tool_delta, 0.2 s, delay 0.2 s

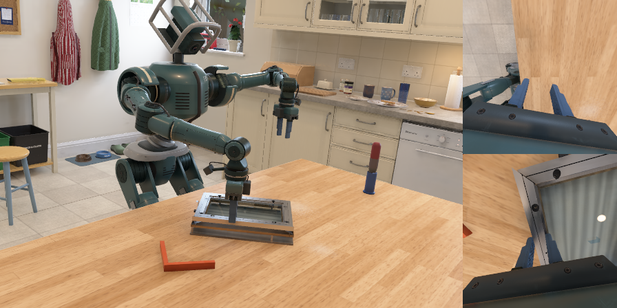R 43 545 1226, 0 100 0, 8 0 100, 23. L 253 431 1858, 0 100 0, 57 0 -82, 44. Base. Camera 614, 2 28 96, 100 -7 0

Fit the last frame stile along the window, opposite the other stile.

R500500509500500499477 L500500500 B500500500
